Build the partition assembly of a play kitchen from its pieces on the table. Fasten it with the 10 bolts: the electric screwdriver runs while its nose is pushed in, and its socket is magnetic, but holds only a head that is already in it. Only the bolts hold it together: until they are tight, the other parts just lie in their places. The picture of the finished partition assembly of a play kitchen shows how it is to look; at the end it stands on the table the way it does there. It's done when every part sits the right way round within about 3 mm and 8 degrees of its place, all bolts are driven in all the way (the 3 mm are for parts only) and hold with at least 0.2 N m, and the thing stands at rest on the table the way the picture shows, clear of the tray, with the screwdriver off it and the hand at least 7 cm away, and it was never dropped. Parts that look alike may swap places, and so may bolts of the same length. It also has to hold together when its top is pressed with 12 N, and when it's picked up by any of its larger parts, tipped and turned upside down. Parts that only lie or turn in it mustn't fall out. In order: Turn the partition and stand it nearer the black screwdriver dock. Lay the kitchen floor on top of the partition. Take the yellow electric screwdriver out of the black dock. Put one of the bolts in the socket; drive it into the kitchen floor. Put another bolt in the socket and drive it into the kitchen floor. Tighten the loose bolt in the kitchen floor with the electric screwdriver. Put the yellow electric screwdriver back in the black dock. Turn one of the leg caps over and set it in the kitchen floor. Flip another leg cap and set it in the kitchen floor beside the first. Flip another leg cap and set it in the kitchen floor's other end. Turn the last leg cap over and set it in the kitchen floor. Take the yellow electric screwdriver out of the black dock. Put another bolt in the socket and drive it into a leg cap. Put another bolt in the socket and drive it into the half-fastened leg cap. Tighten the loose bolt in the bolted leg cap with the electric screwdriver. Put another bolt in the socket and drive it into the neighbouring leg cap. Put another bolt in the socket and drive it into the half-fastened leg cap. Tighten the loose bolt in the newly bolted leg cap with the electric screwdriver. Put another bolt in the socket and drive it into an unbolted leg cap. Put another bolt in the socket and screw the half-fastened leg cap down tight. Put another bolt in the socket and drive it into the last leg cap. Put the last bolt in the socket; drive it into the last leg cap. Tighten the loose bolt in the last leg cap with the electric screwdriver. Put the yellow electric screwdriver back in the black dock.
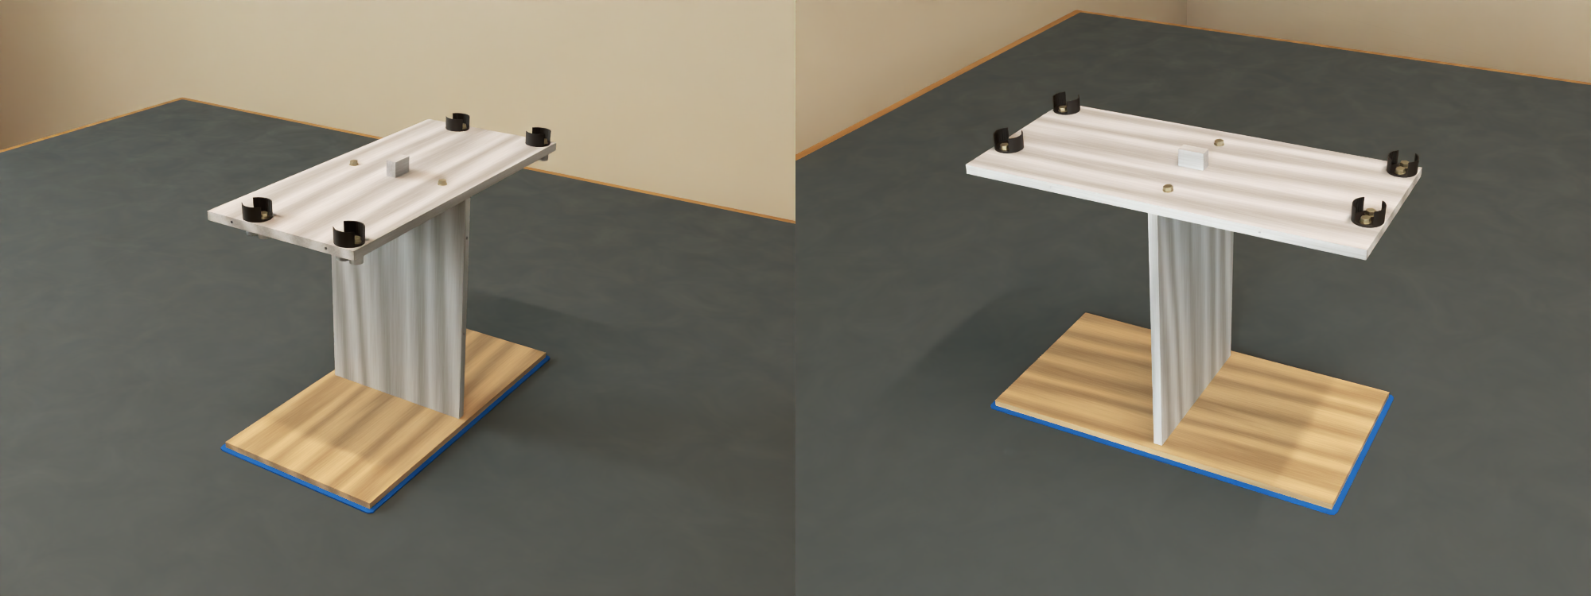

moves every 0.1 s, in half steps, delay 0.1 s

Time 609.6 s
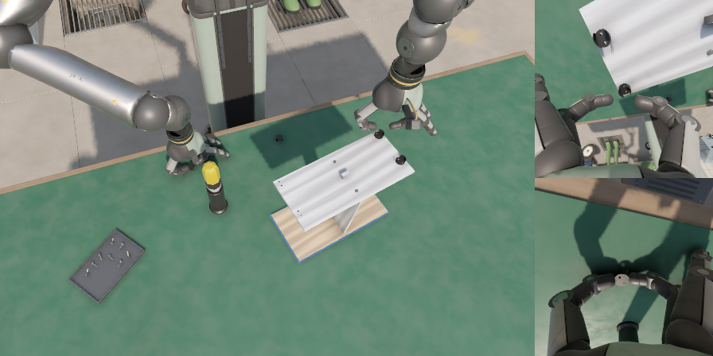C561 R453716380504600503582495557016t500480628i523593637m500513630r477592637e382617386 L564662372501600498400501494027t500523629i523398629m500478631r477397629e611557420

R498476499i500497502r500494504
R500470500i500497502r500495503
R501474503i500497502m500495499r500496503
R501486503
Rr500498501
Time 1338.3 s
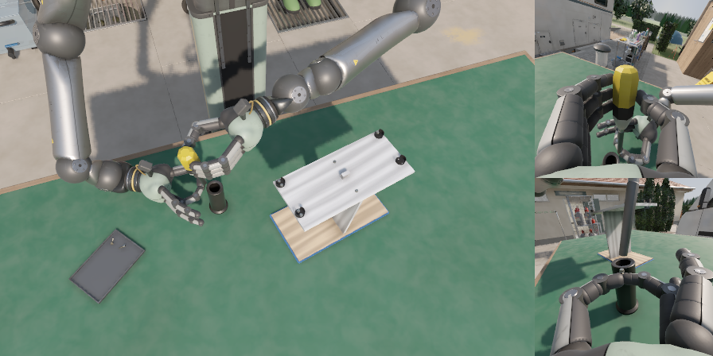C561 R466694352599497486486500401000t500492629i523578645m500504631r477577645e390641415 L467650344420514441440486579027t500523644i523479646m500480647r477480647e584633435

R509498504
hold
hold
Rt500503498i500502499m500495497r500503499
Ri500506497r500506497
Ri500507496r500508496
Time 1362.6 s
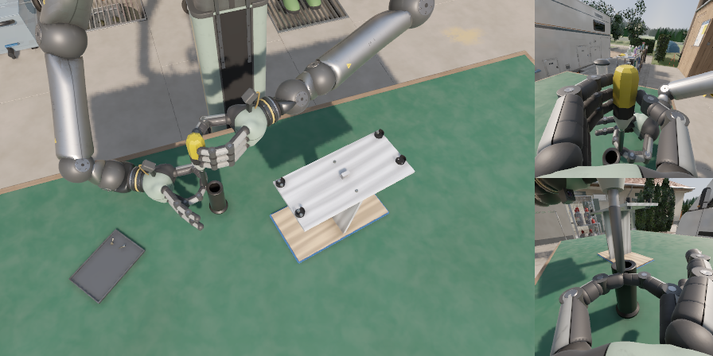C561 R467694352599497486486500401000t500492628i523588640m500504630r477588640e390641416 L469654353420498440440500580027t500524644i523479646m500480646r477480647e585638444

L502502501
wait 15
L503500503
L501498503
L499494502
L501488503
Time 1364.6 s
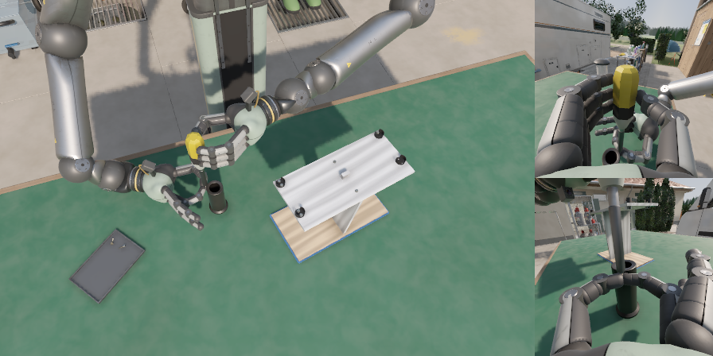C561 R467694352599497486486500401000t500492628i523588640m500504630r477588640e390641416 L469654353420499440440500580027t500524644i523479646m500480646r477480647e585638444

L501480503498500499500
L502474501
L502472501
L503478503
hold
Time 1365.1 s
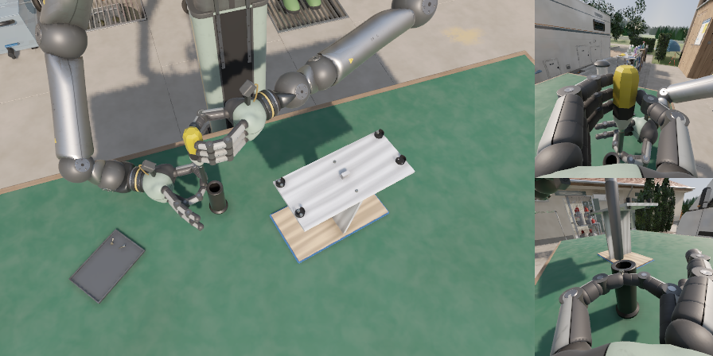C561 R467694352599497486486500401000t500492628i523588640m500504630r477588640e390641416 L469649353420499440440501580027t500524644i523479646m500480646r477480647e586637443

hold
Lr500515495
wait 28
L502498501
L501498498502500501500
L501498494506500501500
L500498485512500499500
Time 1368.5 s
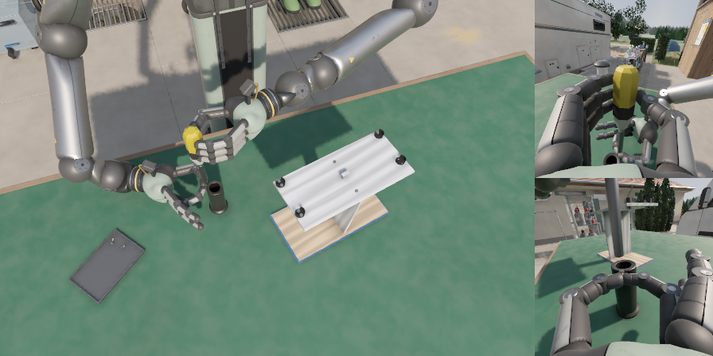C561 R467694352599497486486500401000t500492628i523588640m500504630r477588640e390641416 L469649353420499440440500580027t500524644i523479646m500480646r477480647e586637443

L499500478516500498500
L498500475519500497500
L498500475519500497500
L500498480514500497500e496486474
L502500490509500500500
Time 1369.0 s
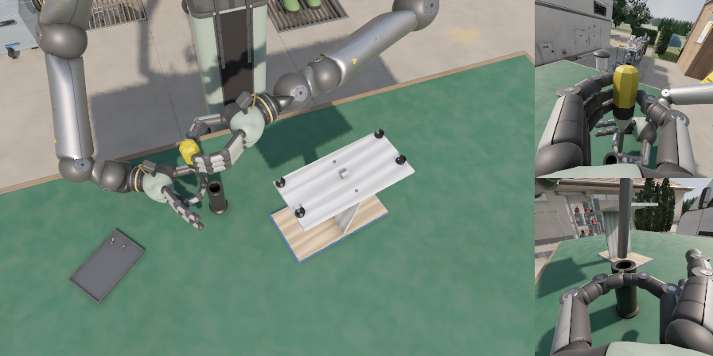C561 R467694352599497486486500401000t500492628i523588640m500504630r477588640e390641416 L468649346420511441440489579027t500524644i523479646m500480646r477480647e585634436

L502498496504500500500
hold
hold
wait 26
L503498503
L502508505
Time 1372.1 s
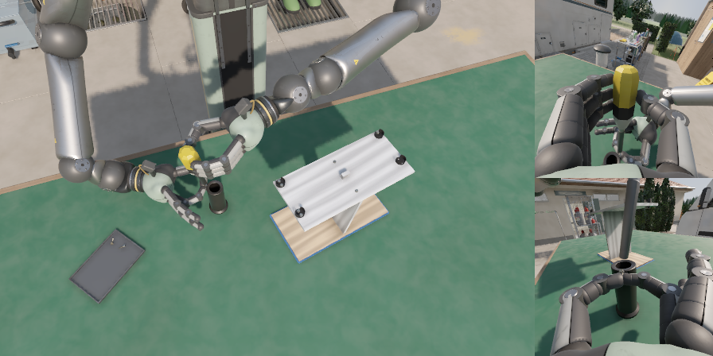C561 R467694352599497486486500401000t500492628i523588640m500504630r477588640e390641416 L468650345420513441440487579027t500524644i523479646m500480646r477480647e585633435

L501518507
L501518507
L502510505
L501504503
L501502503
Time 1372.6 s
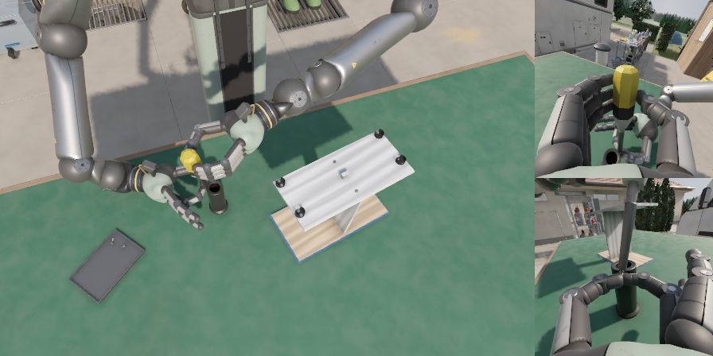C561 R467694352599497486486500401000t500492628i523588640m500504630r477588640e390641416 L468654345420513441440486579027t500524644i523479646m500480646r477480647e584635437

L502500505
L504498506
L504498506
L503498508
L503498508
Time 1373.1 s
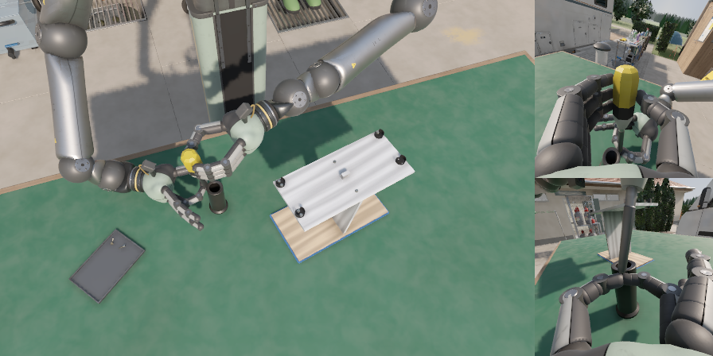C561 R467694352599497485486500401000t500492628i523588640m500504630r477588640e391641416 L468654346420513441440487579027t500524644i523480646m500480646r477480647e584635437

L502500510
L503500519490500502500
L506500531479500504500e506510522
L509500534474500504500
L512504533475500502500
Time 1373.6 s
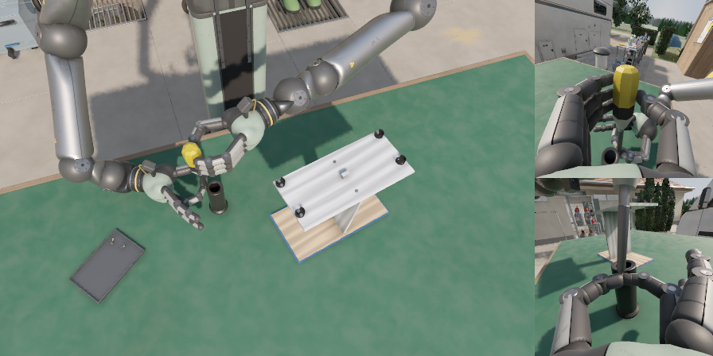C561 R467694352599497486486500401000t500492628i523588640m500504630r477588640e390641416 L468654349420507440440492580027t500524644i523480646m500480646r477480647e585636440

L510508522484500502500
L508510508
L504510500
hold
L504508502
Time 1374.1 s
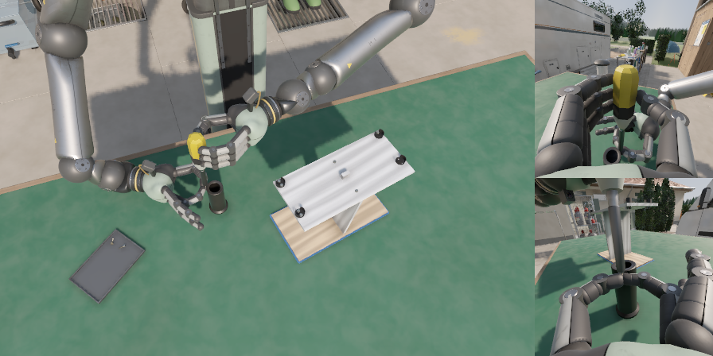C561 R467694352599497485486500401000t500492628i523588640m500504630r477588640e390641416 L469654353420498440440501580027t500524644i523479646m500480646r477480647e585638444

hold
L503504503
L500498504
hold
hold
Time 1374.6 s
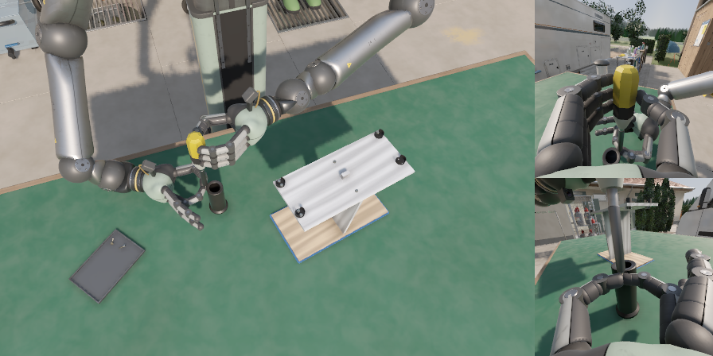C561 R467694352599497486486500401000t500492628i523588640m500504630r477588640e390641416 L469654354420498440440501580027t500524644i523479646m500480646r477480647e585638444

hold
L504502502500500500500
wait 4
L504506502
L504508502
L504510500
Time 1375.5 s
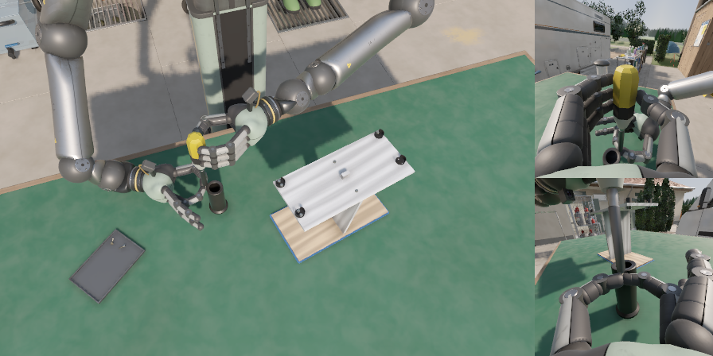C561 R467694352599497486486500401000t500492628i523588640m500504630r477588640e390641416 L469654354420497440440501580027t500524644i523479646m500480646r477480647e585638444

hold
L504508502
hold
L503506503
L501500503
L501500503
hold
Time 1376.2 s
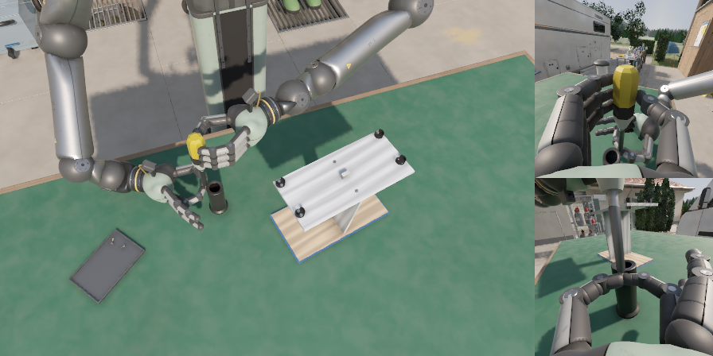C561 R467694352599497486486500401000t500492628i523588640m500504630r477588640e390641416 L469654354420497440440500580027t500524644i523479646m500480646r477480647e585638444

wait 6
L504506502
L505508502
L505510502
hold
hold
